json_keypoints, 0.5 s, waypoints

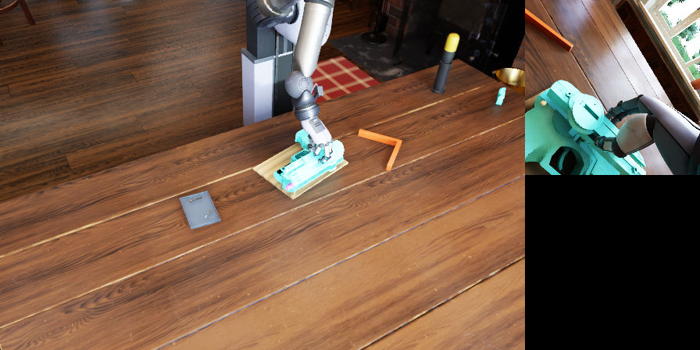R 500 -248 82, -11 -3 -99, 98 18 -11, 26, tips 12 19 104, 20 57 106, 5 57 105, -8 36 47. Base. Camera 1274 -870 884, -64 38 -67, 50 87 1
{"arm": {"points": [513.5, -244.6, 200.8, 477.8, -252.4, 84.3, 522.8, -244.0, 79.0], "thumb": [12.4, 18.6, 104.4], "index": [19.9, 57.2, 105.8], "middle": [5.4, 57.4, 105.2], "ring": [-8.3, 36.1, 46.8]}, "base": [0.0, 0.0, 0.000]}

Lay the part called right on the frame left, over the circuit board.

{"arm": {"points": [508.5, -240.2, 191.1, 481.1, -245.6, 73.4, 511.7, -240.5, 70.1], "thumb": [14.2, 39.7, 98.0], "index": [18.9, 46.9, 102.8], "middle": [4.4, 49.2, 102.5], "ring": [-8.3, 36.0, 47.1]}, "base": [0.0, 0.2, 0.000]}
